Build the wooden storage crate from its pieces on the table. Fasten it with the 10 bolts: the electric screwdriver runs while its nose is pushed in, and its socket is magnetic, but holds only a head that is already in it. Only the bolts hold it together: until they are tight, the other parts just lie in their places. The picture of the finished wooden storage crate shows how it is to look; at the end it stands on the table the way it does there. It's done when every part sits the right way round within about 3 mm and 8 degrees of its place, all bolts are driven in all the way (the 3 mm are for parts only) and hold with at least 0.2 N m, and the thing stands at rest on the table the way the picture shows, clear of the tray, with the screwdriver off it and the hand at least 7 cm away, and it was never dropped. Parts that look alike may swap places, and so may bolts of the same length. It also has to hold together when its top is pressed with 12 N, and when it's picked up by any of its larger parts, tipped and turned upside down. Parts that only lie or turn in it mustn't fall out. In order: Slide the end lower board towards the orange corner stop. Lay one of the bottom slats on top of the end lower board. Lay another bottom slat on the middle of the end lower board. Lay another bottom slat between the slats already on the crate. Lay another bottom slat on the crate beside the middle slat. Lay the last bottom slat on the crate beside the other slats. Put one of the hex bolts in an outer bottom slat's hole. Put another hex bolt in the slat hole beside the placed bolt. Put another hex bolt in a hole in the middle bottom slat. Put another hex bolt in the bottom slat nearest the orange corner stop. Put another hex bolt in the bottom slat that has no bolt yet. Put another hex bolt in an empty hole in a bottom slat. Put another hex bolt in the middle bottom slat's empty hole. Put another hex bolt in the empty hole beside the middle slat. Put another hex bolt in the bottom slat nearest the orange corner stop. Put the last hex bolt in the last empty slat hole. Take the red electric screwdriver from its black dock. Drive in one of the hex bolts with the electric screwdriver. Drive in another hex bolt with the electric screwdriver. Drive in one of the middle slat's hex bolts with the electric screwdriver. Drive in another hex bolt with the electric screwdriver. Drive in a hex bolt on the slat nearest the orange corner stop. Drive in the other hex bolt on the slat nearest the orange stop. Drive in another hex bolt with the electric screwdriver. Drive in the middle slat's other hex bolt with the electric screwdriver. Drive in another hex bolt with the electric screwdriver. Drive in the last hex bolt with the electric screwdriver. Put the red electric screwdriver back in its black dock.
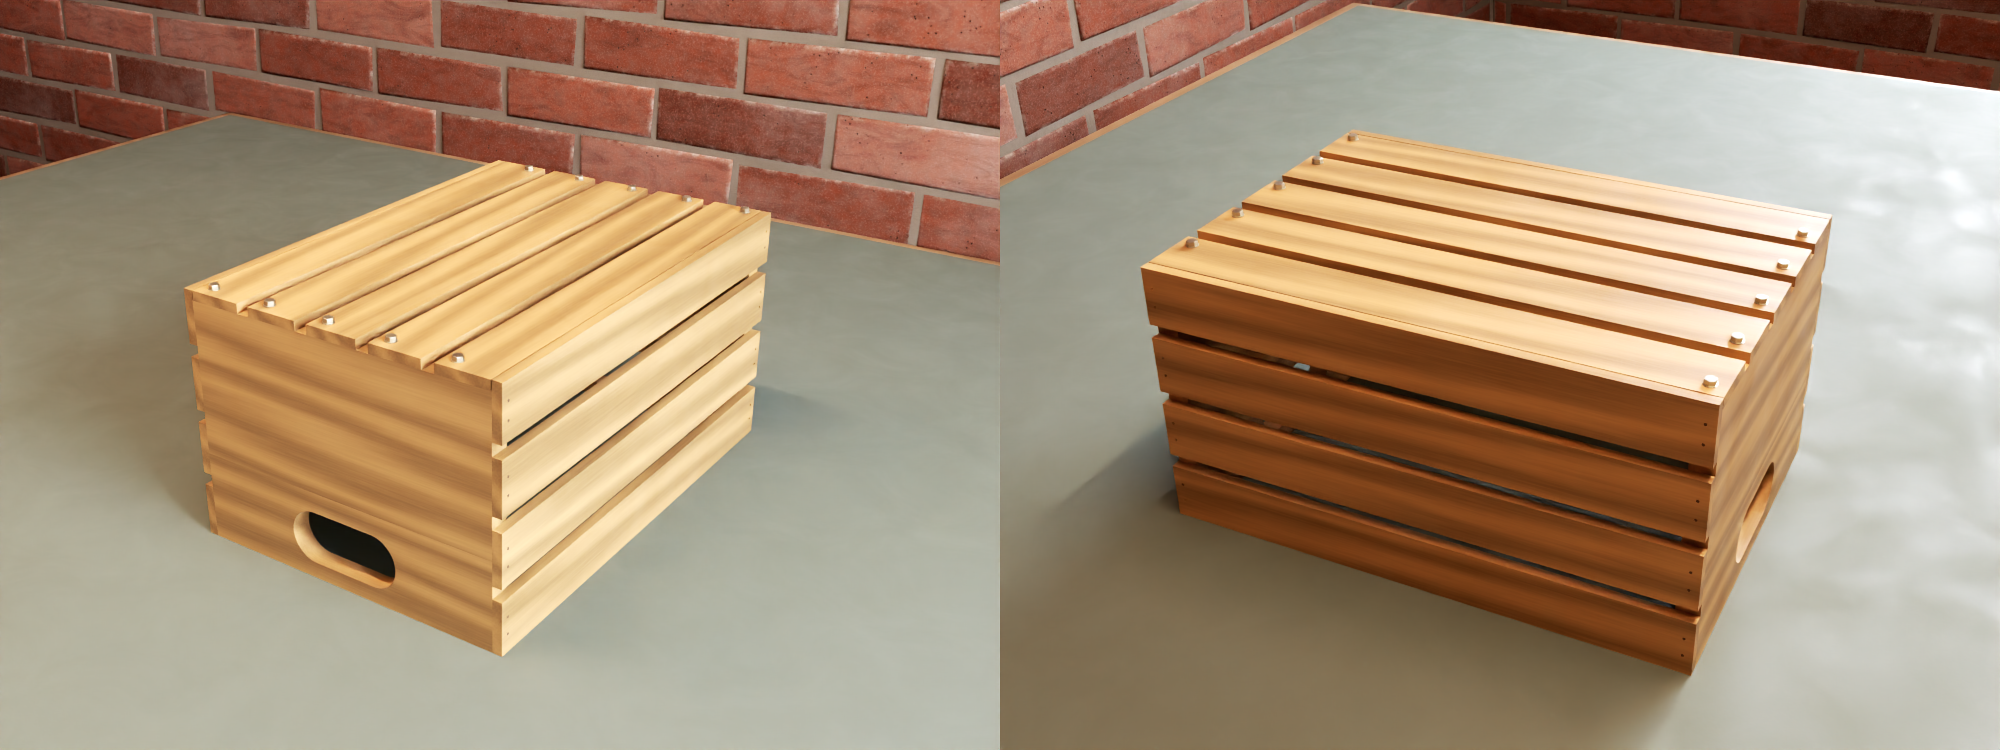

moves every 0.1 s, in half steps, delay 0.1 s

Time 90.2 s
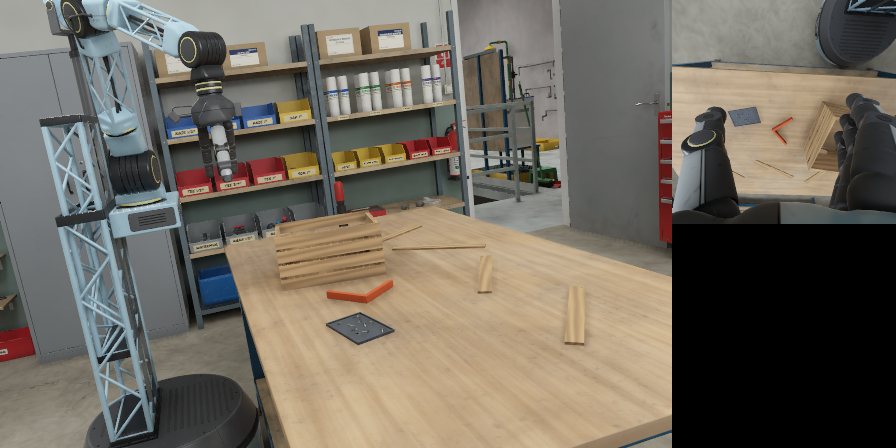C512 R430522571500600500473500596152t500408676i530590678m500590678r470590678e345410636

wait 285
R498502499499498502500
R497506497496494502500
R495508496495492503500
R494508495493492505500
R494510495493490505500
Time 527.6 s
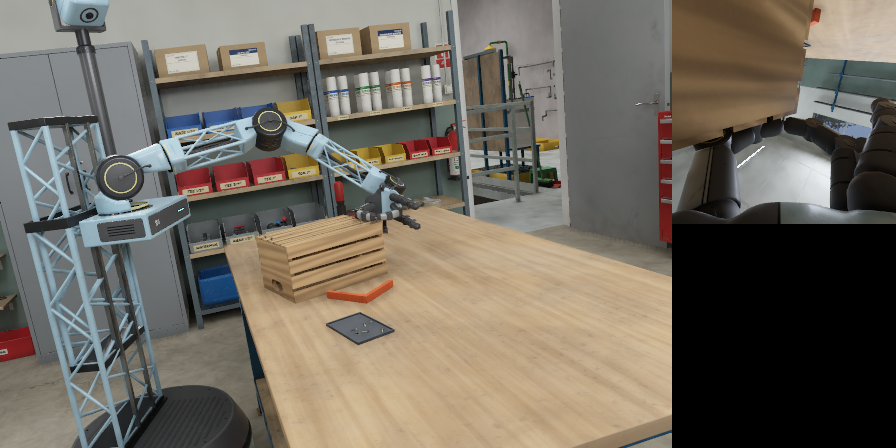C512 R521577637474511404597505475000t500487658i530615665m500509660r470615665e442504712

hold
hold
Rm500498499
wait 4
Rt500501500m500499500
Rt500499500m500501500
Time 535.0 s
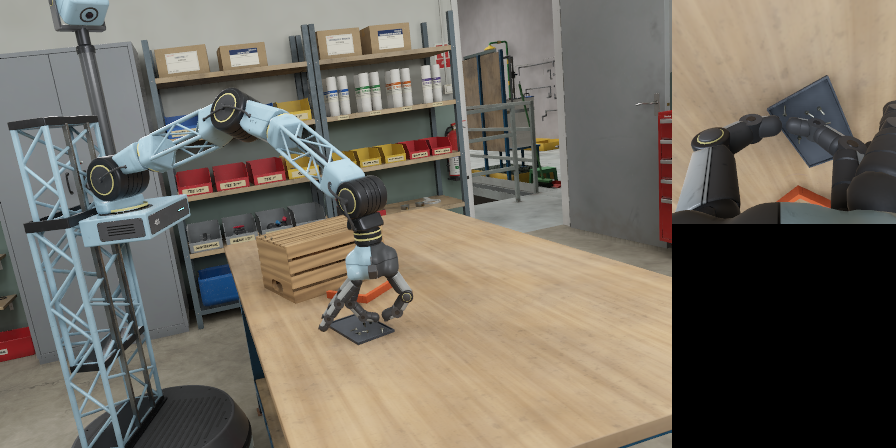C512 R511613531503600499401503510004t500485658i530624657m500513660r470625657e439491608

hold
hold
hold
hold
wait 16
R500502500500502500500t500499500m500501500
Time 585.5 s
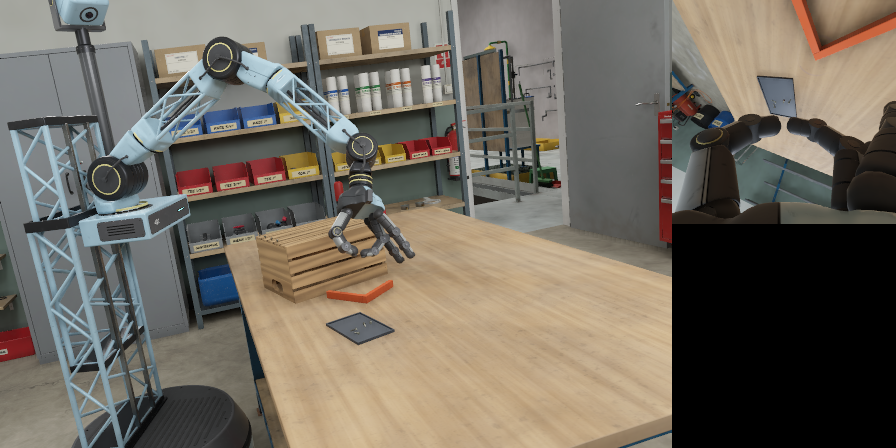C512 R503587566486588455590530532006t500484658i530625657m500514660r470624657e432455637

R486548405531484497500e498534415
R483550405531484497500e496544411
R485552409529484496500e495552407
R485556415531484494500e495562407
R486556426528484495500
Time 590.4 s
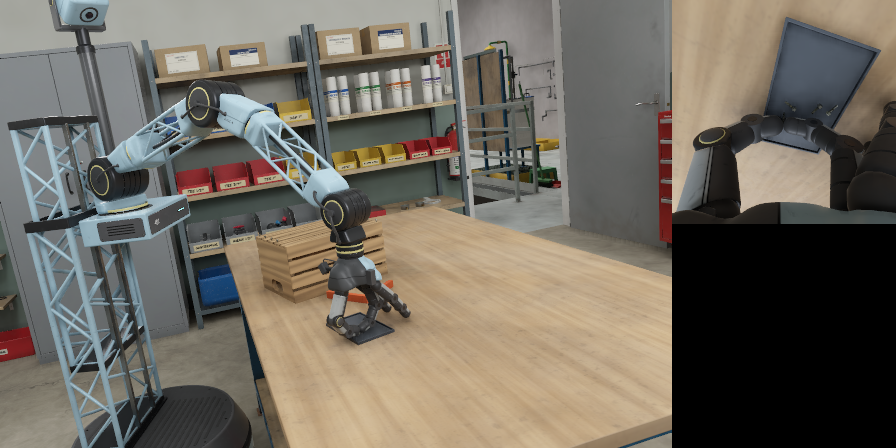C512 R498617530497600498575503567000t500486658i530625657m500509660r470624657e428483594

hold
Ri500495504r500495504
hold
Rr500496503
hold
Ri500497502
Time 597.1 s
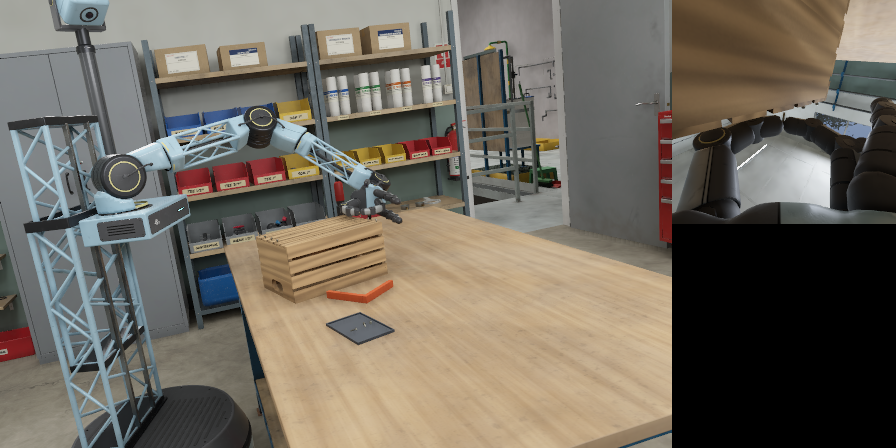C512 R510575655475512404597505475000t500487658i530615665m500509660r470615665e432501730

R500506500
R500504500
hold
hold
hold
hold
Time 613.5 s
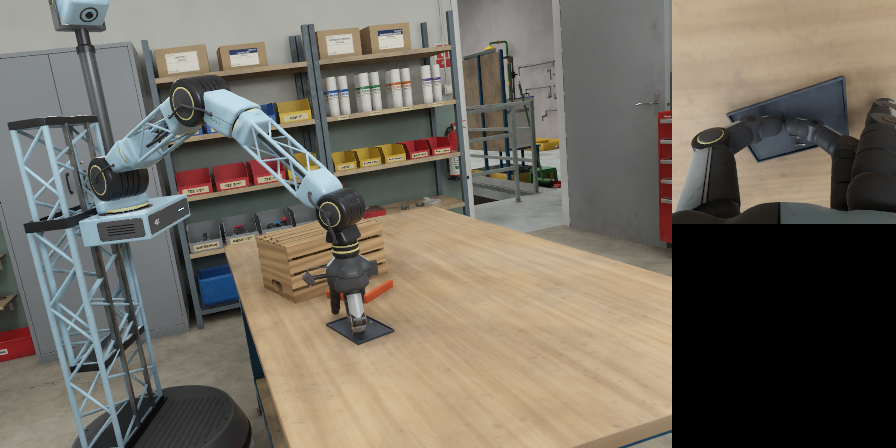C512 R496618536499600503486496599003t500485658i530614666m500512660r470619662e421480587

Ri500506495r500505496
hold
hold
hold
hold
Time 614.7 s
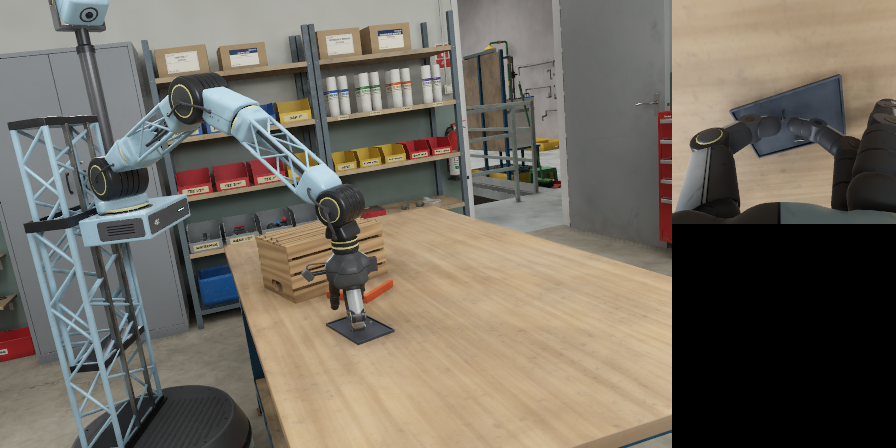C512 R497615536499600503486496599007t500484658i530620661m500514660r470625657e420478587

Ri500504496
Ri500503497
Rr500503497
hold
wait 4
R500504500
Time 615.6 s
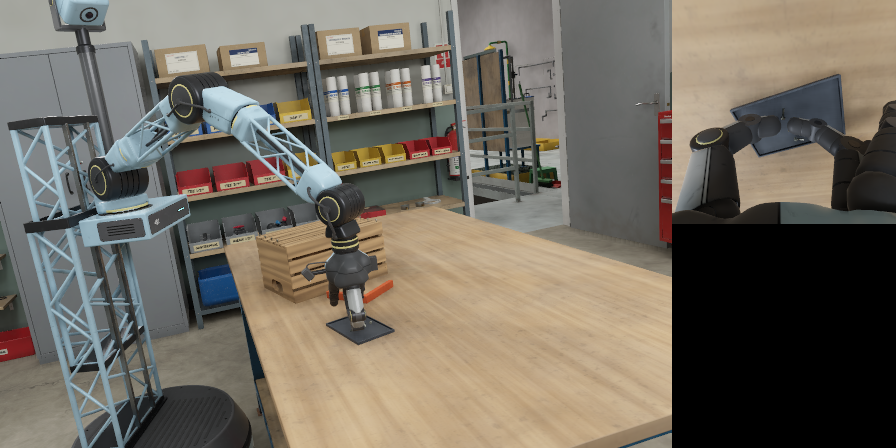C512 R497615536499600503486496599007t500484658i530624657m500514660r470622659e420478587

R499508502500498500500
R499510502
R500510500500498500500
R500508500
R498506499
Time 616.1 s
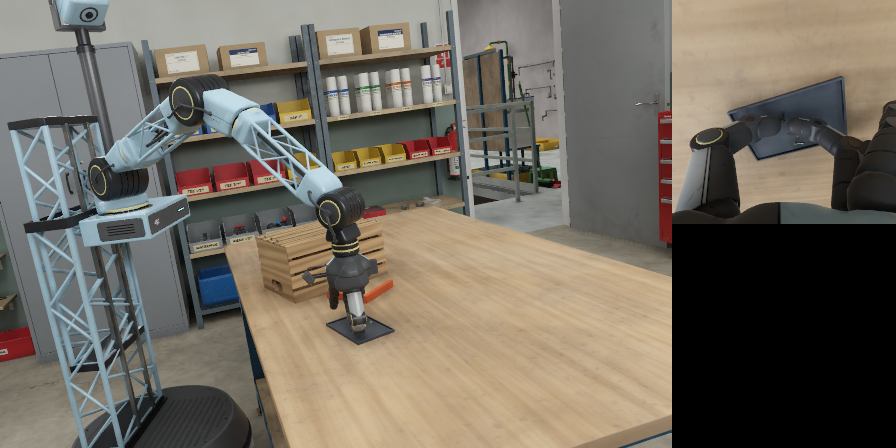C512 R496617536499600504485496599007t500484658i530624657m500514660r470622659e421480587

hold
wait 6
Rt500501500m500499500r500502498
Rt500505500m500495500
hold
Rm500495500
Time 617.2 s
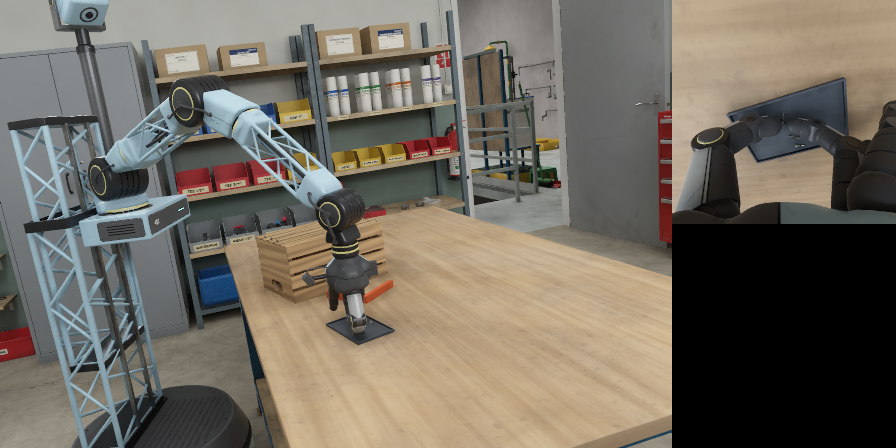C512 R496618536499600503485496599003t500486658i530624657m500512660r470622660e420480587

Rt500501500m500496500
Rt500500499i500498502m500498498r500502498
Ri500495505r500500499
Ri500493506r500499501
Ri500495504m500499499
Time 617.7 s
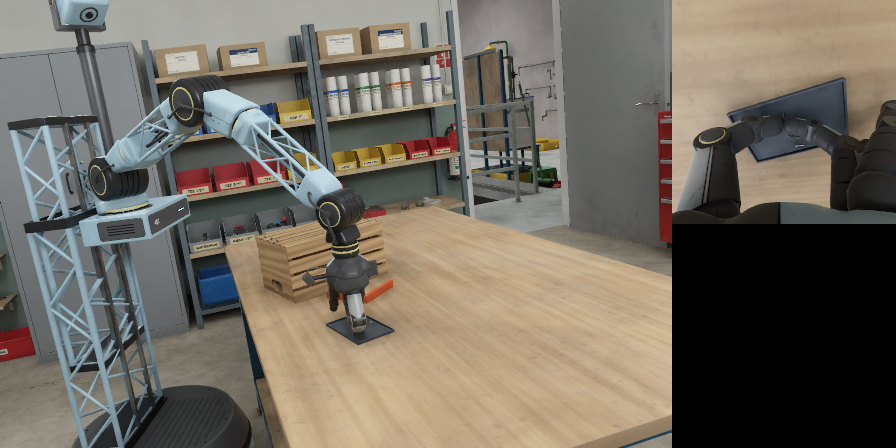C512 R496618536499600503485496599000t500487658i530622660m500510660r470619662e420480587

Rr500501499
Ri500497502
Ri500497502m500499500
Rr500498501
Rr500497502
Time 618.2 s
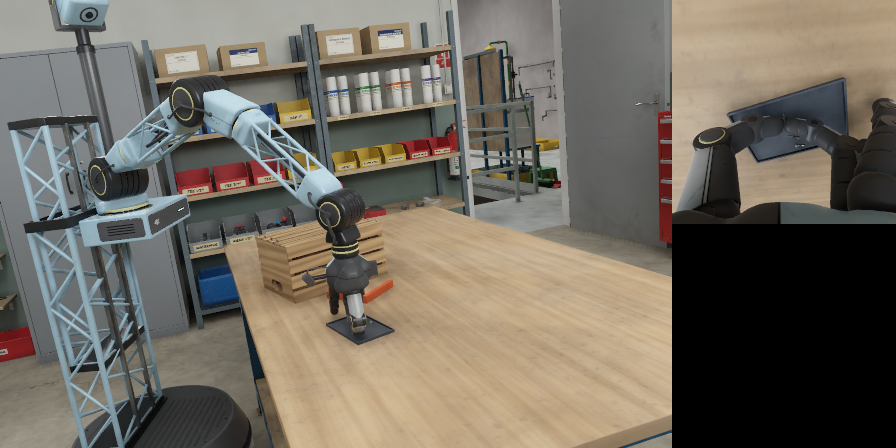C512 R496618536499600503485496599000t500487658i530616664m500510660r470619662e420480587

Rr500496503
hold
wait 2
R502496501
R502478504497504500500
R501454508493508502500
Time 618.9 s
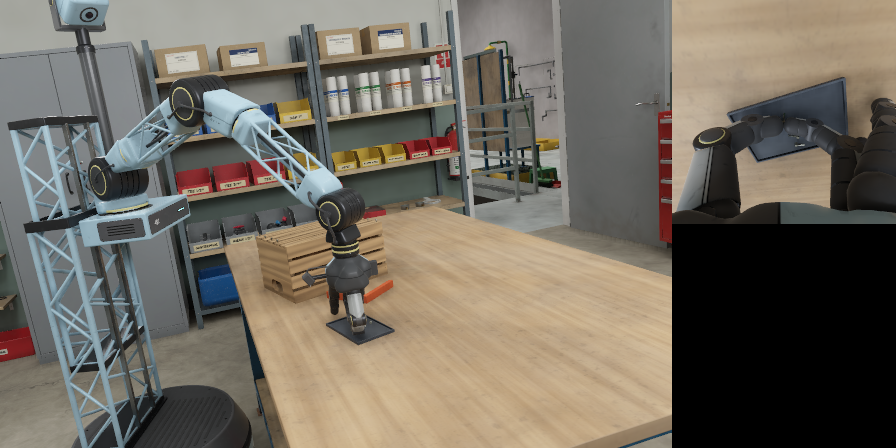C512 R496616536499600503486497599000t500487658i530615664m500510660r470615665e420478587

R502432520489512501500
R503422531485518503500
R505414546481524505500
R506412558479526506500
R506414568478528505500
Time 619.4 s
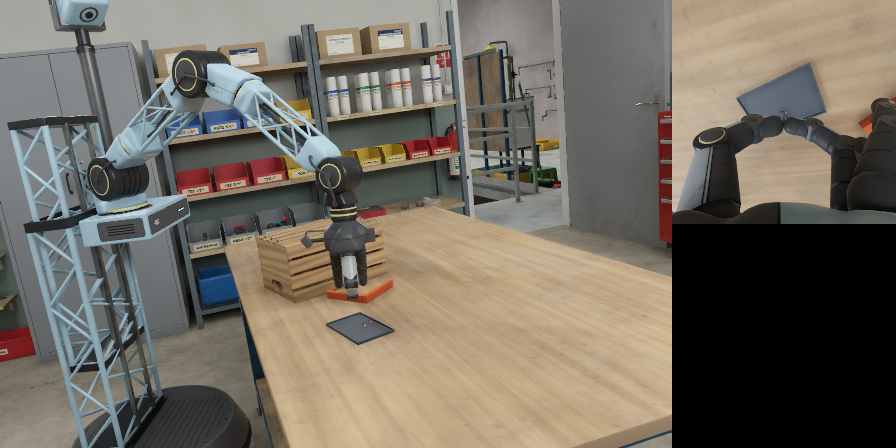C512 R497595546496599489504511599000t500487658i530615664m500510660r470615665e422459606

R505420575476530504500
R506424580476530501500e503440605
R507428585474530499500e490446583
R507432585472530500500e485454571
R508436587472530500500e487462565
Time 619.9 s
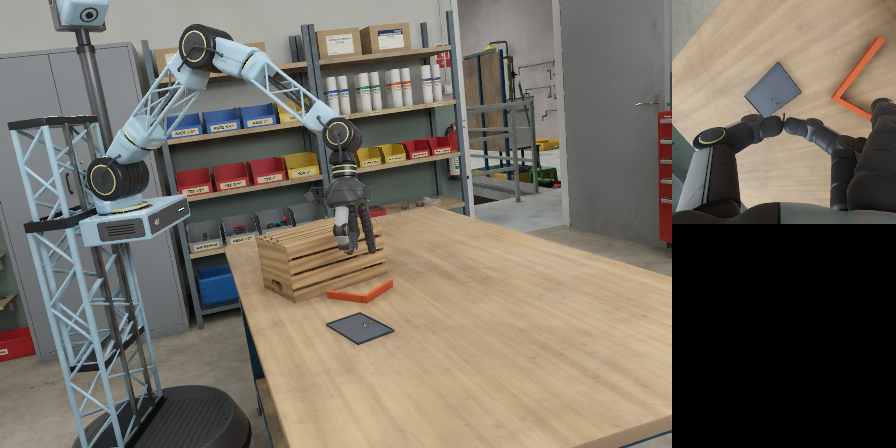C512 R499575566491594468530533589000t500487658i530615664m500510660r470614665e420443630

R509440589471530497500e494468573
R509446589473530495500
R508452590474528494500
R508456590472526492500
R508458590471526491500
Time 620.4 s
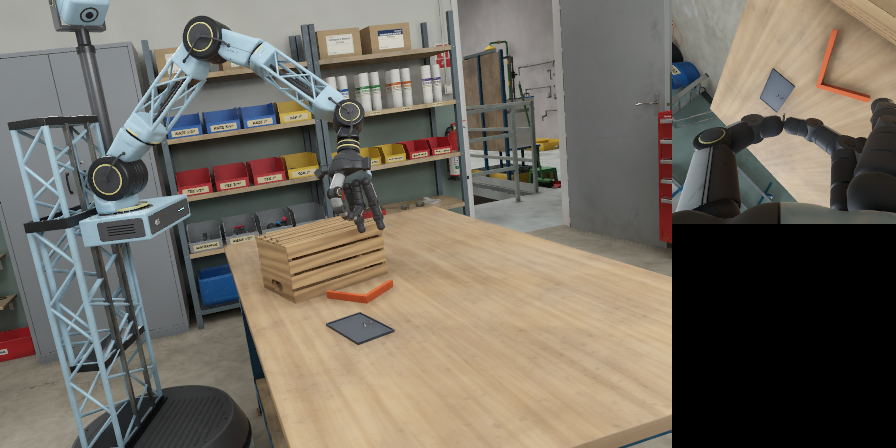C512 R500562587487586451552548570000t500487658i530615664m500510660r470614665e419437648

R508460593469528490500
R507464597468528489500
R508464603466528487500
R508466606463526485500
R509472607462526483500
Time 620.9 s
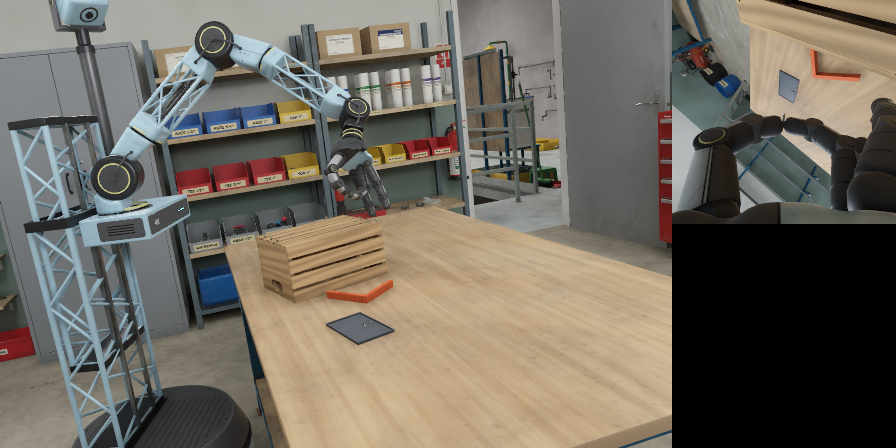C512 R502550614481569430575556536000t500487658i530615665m500510660r470614665e420438680

R508480609461526481500
R508486609460524479500
R507496610460522477500
R507506610457522474500
R507520607455520473500
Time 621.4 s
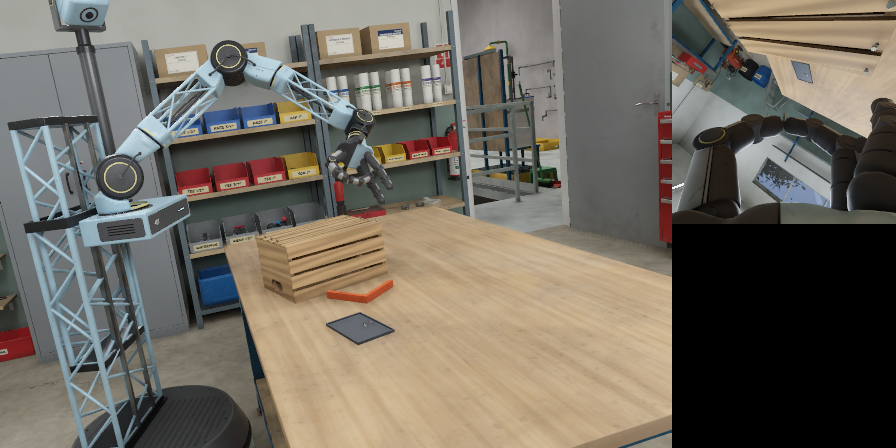C512 R504547643477546414590543499000t500487658i530615665m500510660r470614665e422452707

R505536606453518471500
R504556589458514472500
R503574568461510475500
R501582545465508479500
R499586526474504484500
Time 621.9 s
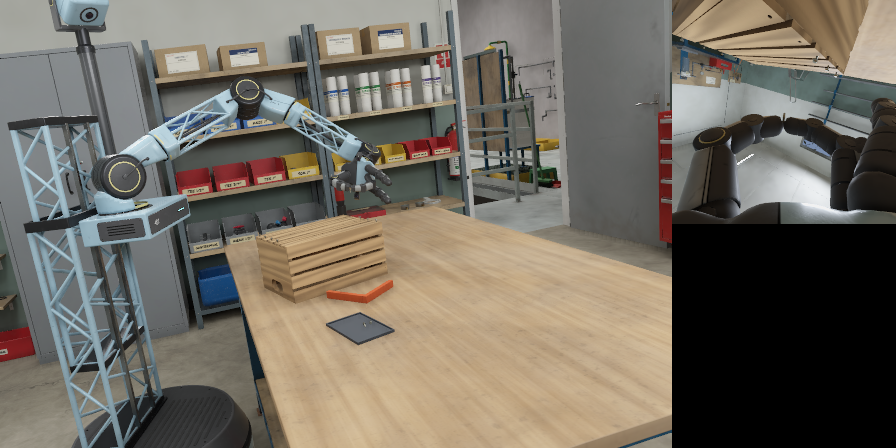C512 R505561664474519405596514477000t500487658i530615665m500510660r470614665e427482729

R498578509483502489500
R497562497488502493500
R497542495494500495500
R498520496
Rt500501499
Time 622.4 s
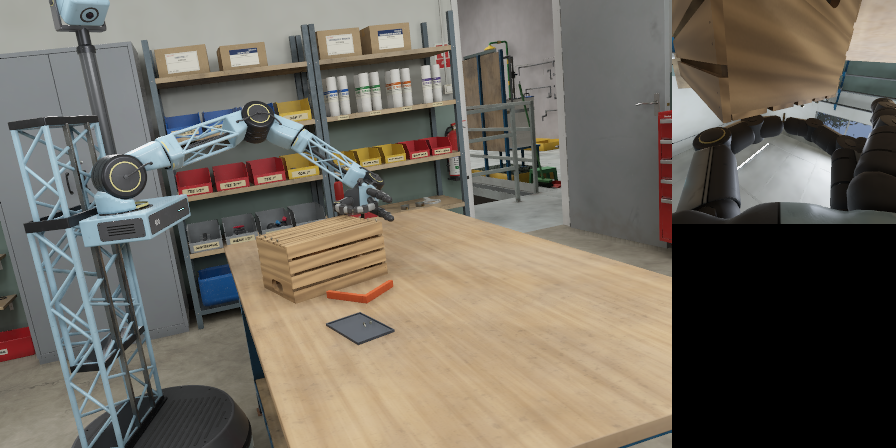C512 R504574664474511404597505475000t500487658i530615665m500510660r470614665e429497732

R500500500
hold
hold
hold
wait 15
R498504499
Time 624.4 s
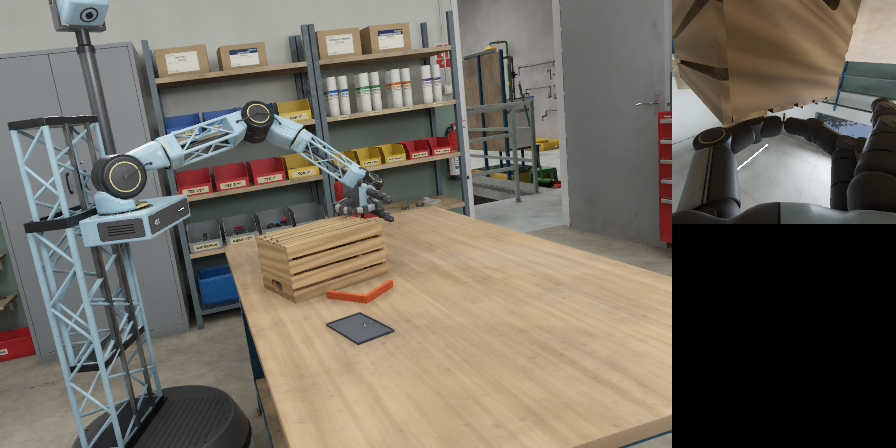C512 R504575664474512404597505475000t500487657i530615665m500510660r470614665e429497732

R497508497
R498508499
R500506500
hold
hold
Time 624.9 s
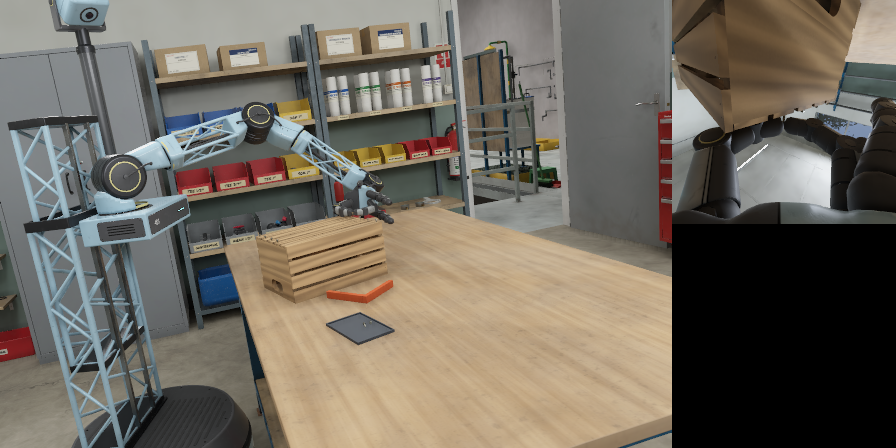C512 R504576664474512404597505475000t500487657i530615665m500510660r470614665e430498732

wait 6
R498500499
R498504499
R498504499
hold
hold
hold
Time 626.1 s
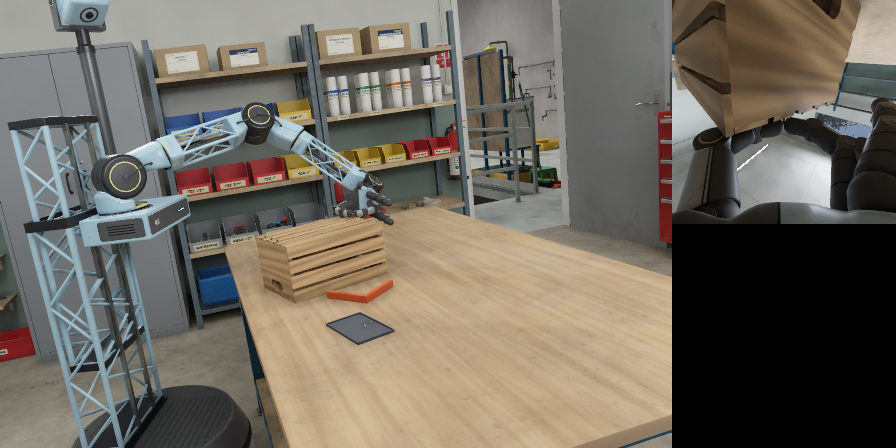C512 R504577664474512404597505475000t500487657i530615665m500510660r470614665e430498732

hold
hold
hold
hold
hold
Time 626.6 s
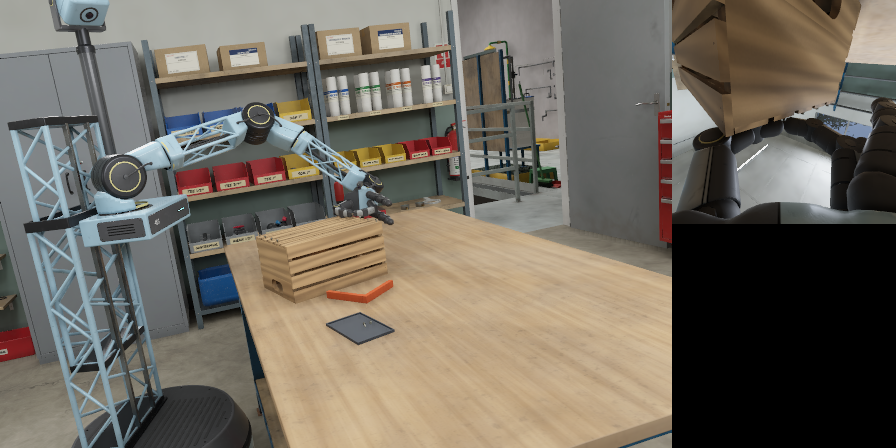C512 R504577664474512404597505475000t500487657i530615665m500510660r470614665e430498732

Rm500500499
Rt500499500i500501500m500501500r500501500
hold
Rt500498500m500502500
Rt500496500i500502498m500504500r500503497
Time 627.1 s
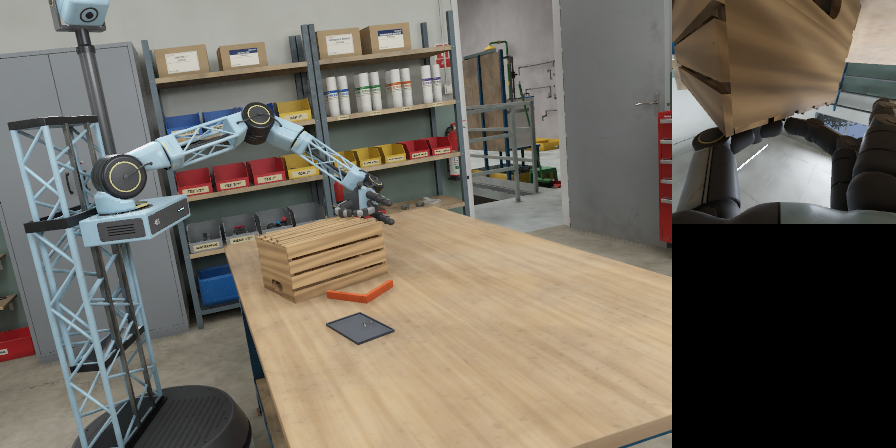C512 R504577664474512404597505475001t500487657i530617664m500511660r470616665e430498732

Rt500497500i500505496r500506495
Rr500507494
Rt500499501i500509492r500506495
Ri500505496r500504497
Ri500504496
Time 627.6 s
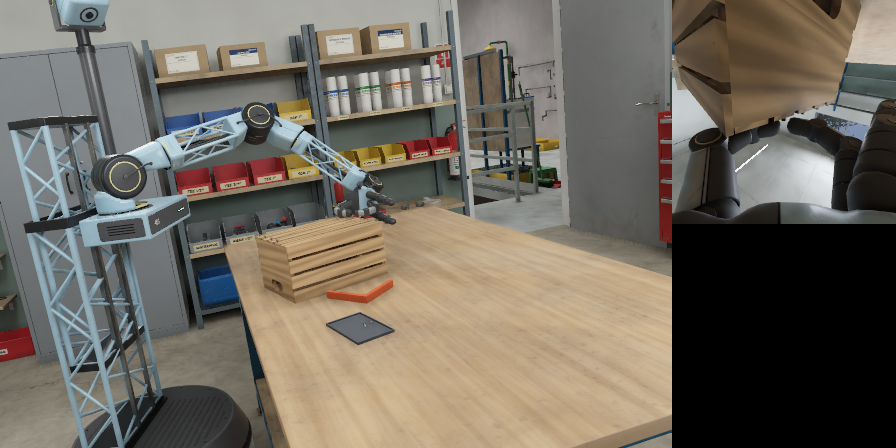C512 R504577664474512404597505475007t500483658i530622660m500514660r470623659e430498732

Rr500501499
Rr500501499
Ri500501499
hold
hold
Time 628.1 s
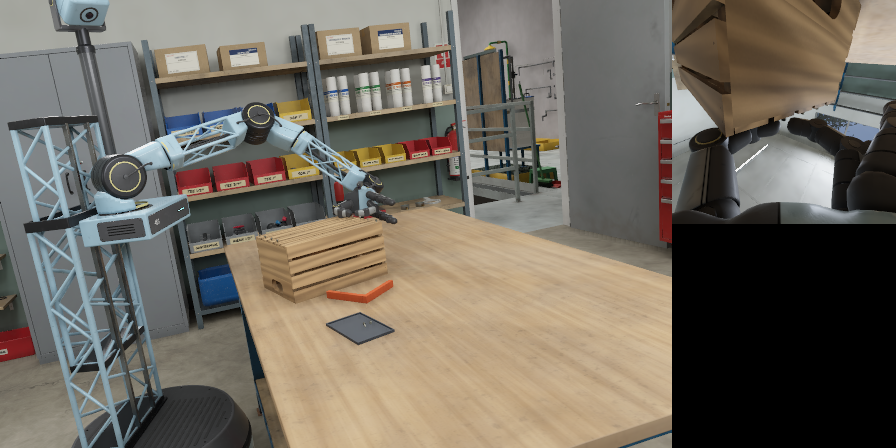C512 R504577664474512404597505475008t500483658i530625657m500514660r470623659e430498732

hold
hold
hold
hold
hold
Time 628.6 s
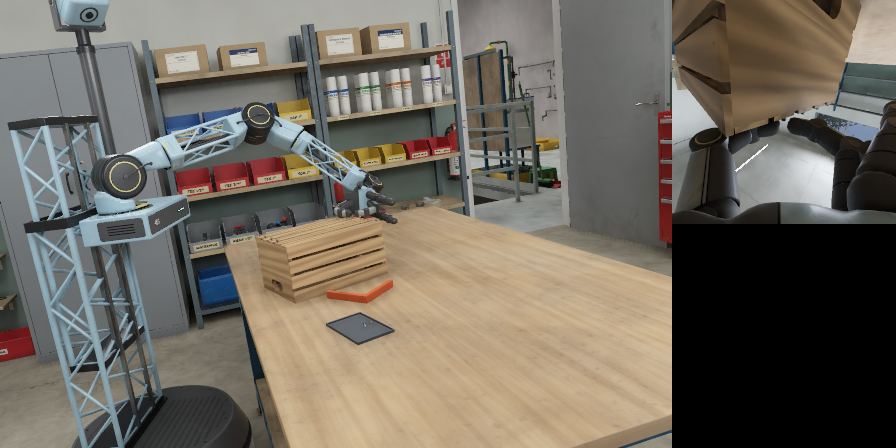C512 R504577664474512404597505475008t500483658i530625657m500514660r470623659e430498732

hold
hold
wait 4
R500496500
R500476500501502496500
R501454498503502487500t500501499
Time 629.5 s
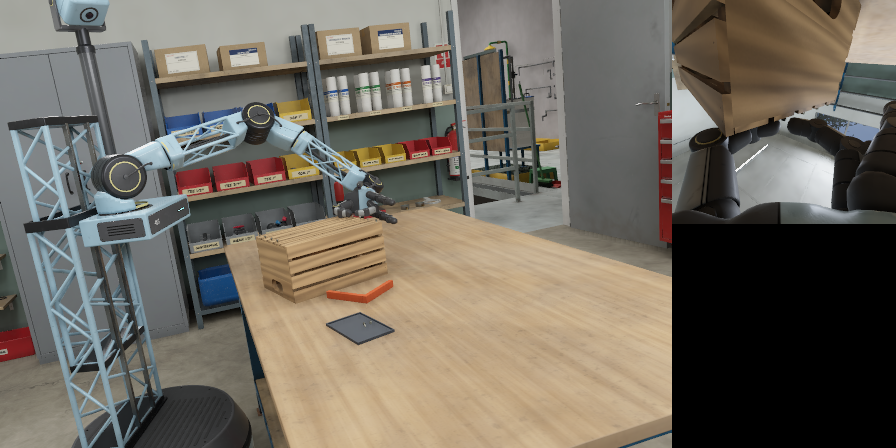C512 R504576664474512404597505475008t500483658i530625657m500514660r470623659e429497732

R502432488506504474500t500501500
R501422474508506462500
R500428453511510452500
R499446436512514448500
R499466423512518445500
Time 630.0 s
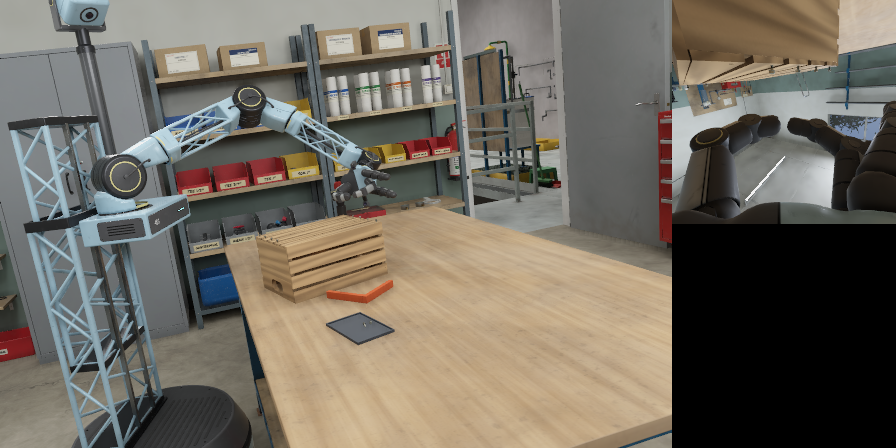C512 R504559657475527407592476468007t500484658i530625657m500514660r470623658e424476728

R500480419514518443500r500502498
R500492416515520445500
R498502412515524448500
R499514408516526450500
R497518407516528450500r500503497
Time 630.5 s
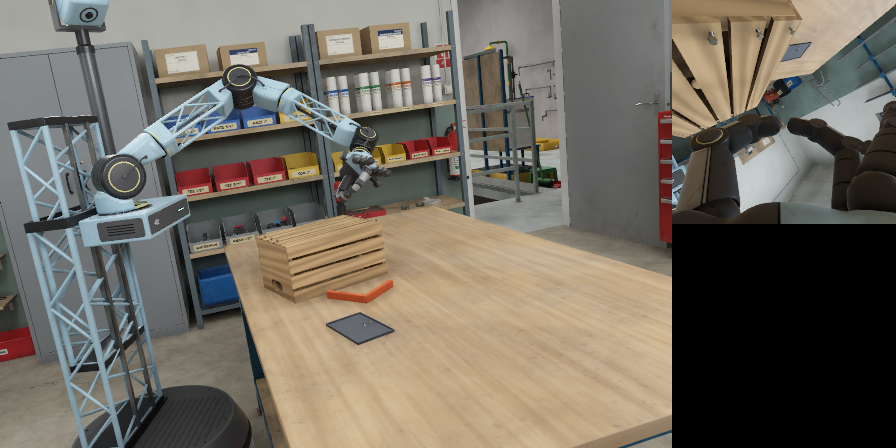C512 R504557637476548416566444450007t500484658i530625657m500514660r470623659e424465720

R496522405516530450500
R496526405516532450500
R497532404516534453500
R497534401516536456500e519478422
R497538401518538457500
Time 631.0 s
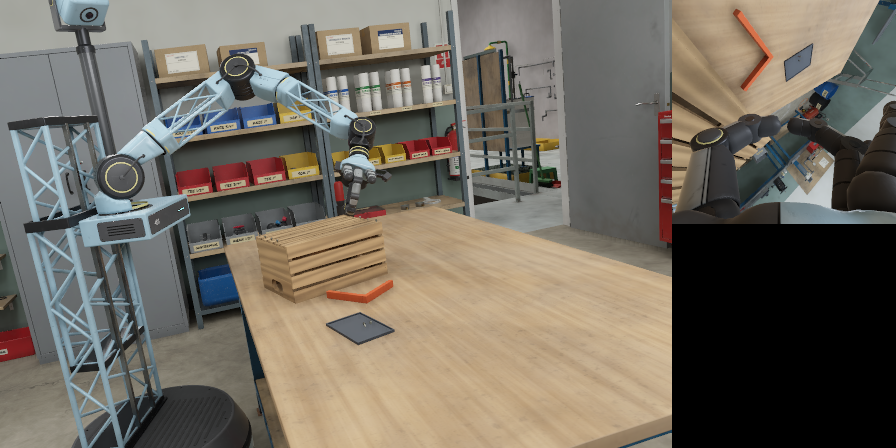C512 R503565610479570432514433427007t500484658i530625657m500514660r470622659e429458701

R495542400519538459500
R496546402519540461500
R494548404520542464500
R494550404520544467500
R496552405519544469500
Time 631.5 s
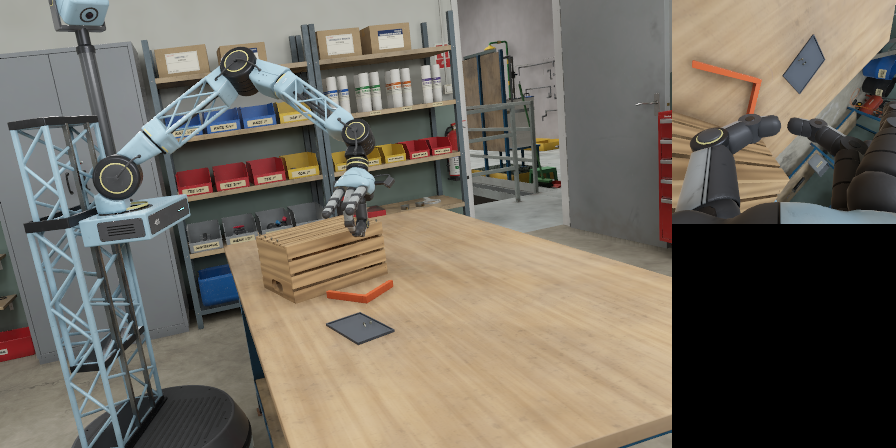C512 R503576586484585450467447422007t500484658i530625657m500514660r470622659e435458681

R497554407519546471500
R497556407520548473500
R496560408522548477500
R495564412522548477500
R497568417522550480500
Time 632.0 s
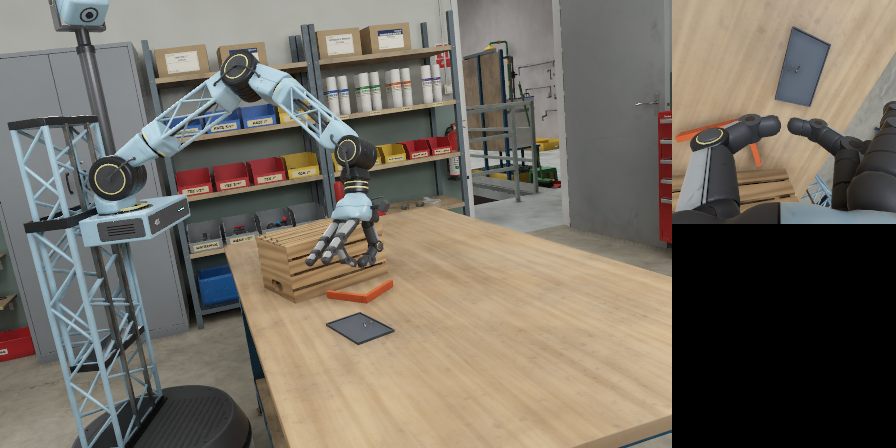C512 R502593560489596474422476442007t500484658i530625657m500514660r470622659e441468646

R497568422523550482500
R498566433522546487500
R497558451520538488500
R497546469515530492500
R499534483509522495500
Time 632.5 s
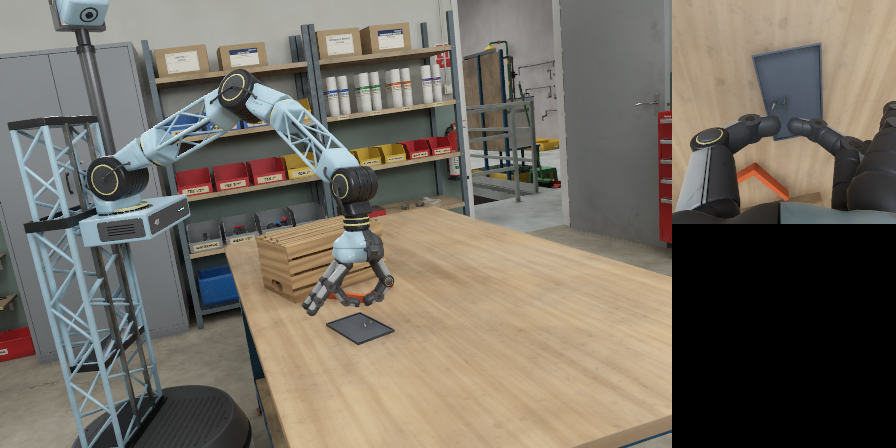C512 R501608544495600494403493475007t500484658i530625657m500514660r470622659e441480624

R501518496505510497500
hold
hold
R499500502
hold
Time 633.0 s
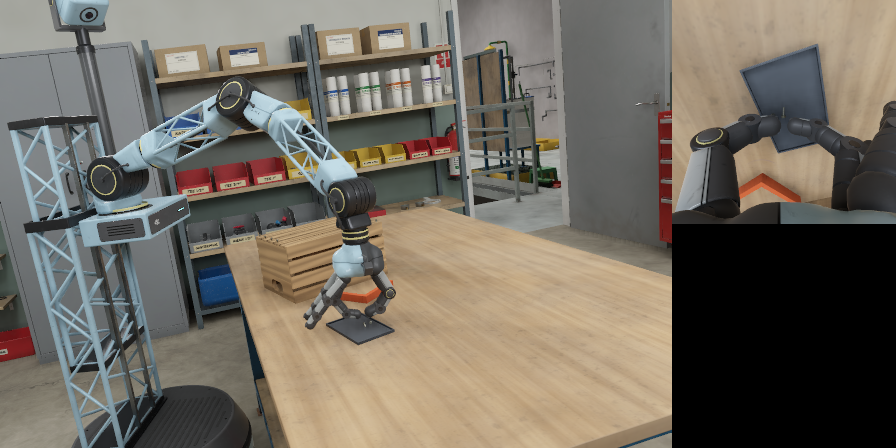C512 R501613541497600499401497484007t500484658i530625657m500514660r470622659e441484619

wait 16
R500502497
R501508490
R502512486500498500500
R502512486
R503512490500498500500
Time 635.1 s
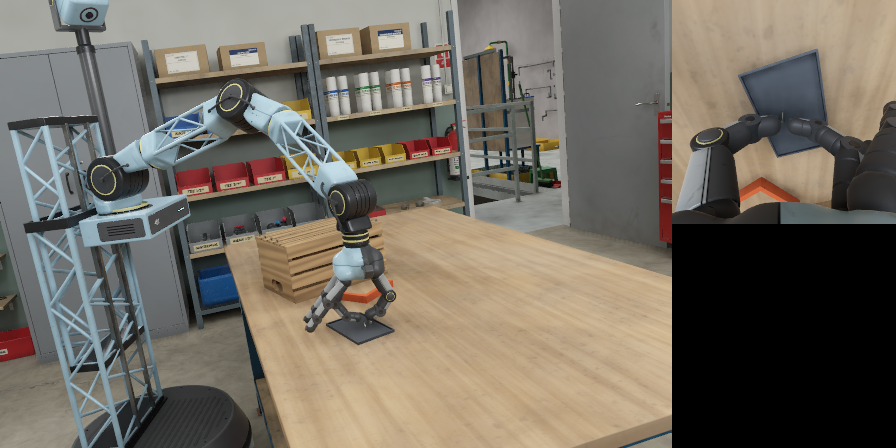C512 R501615539497600499401496483007t500484658i530625657m500514660r470622659e441487617

R502514494500498500500
R499514502
R497506510
R497500516
R497500516
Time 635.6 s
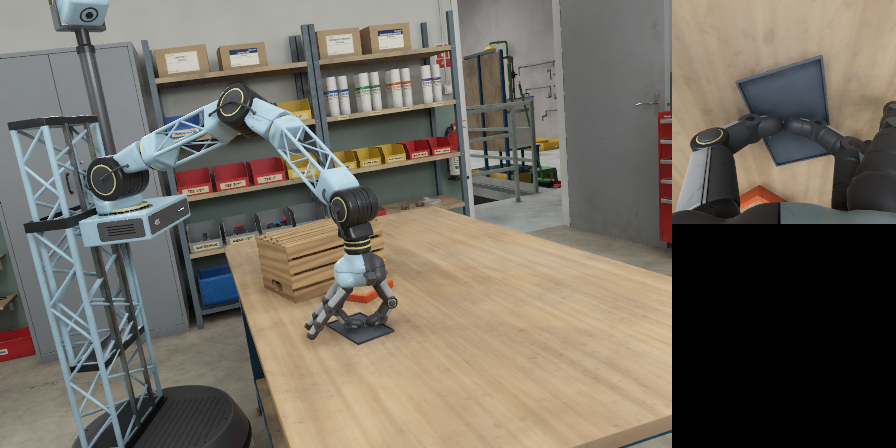C512 R501617540497600499402497482007t500484658i530625657m500514660r470622659e441488617

R498500512
hold
hold
hold
hold
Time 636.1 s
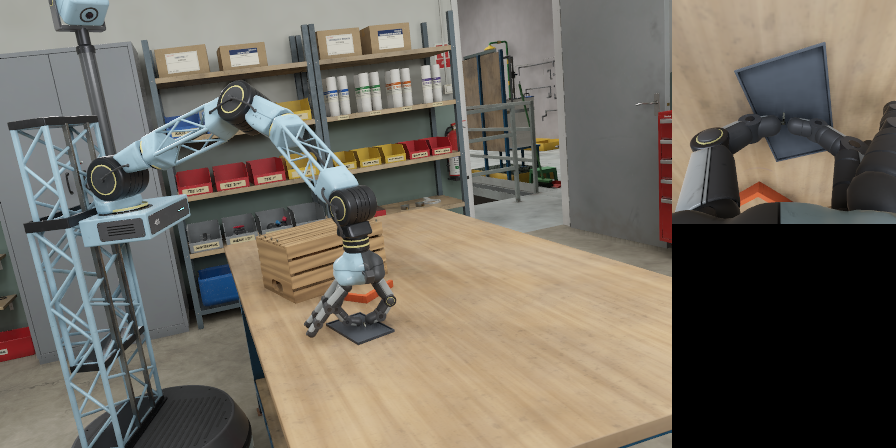C512 R501617542497600499402497482007t500484658i530625657m500514660r470622659e442487618

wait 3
Rt500503500m500498501r500502498
Rt500505500m500496501
Rm500495500
Rt500505500m500494500r500503497
Rt500500499m500498499
Rt500500499i500496503r500501499
Ri500494505m500498498r500499500
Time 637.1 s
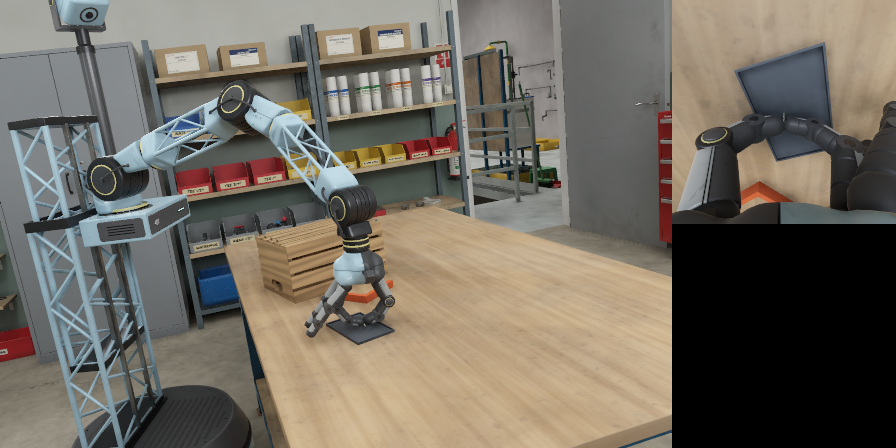C512 R501617542497600499402497482000t500488658i530625657m500510661r470621660e442487618

Rt500502499i500494505m500497499
Ri500496504r500500499
Ri500495504r500502498
hold
Ri500497502
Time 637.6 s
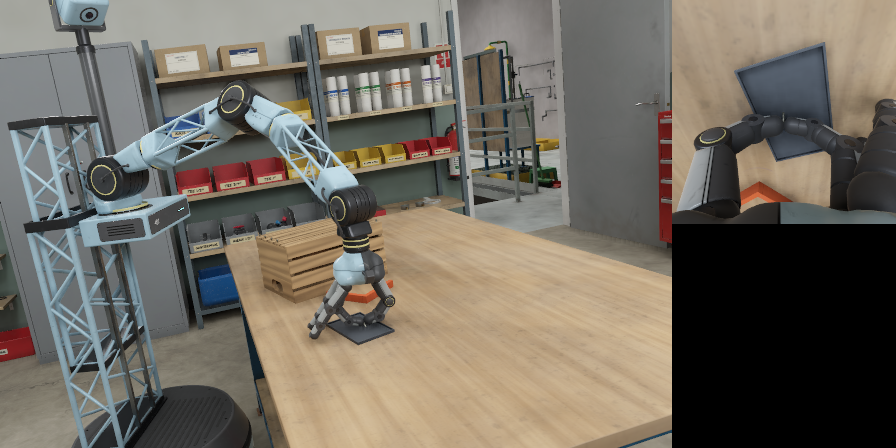C512 R501617542497600499402497482000t500487658i530617664m500510660r470614666e442487618

hold
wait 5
R497494500503504497500
R492482504506510492500
R479464509510518485500
R465446520517526480500
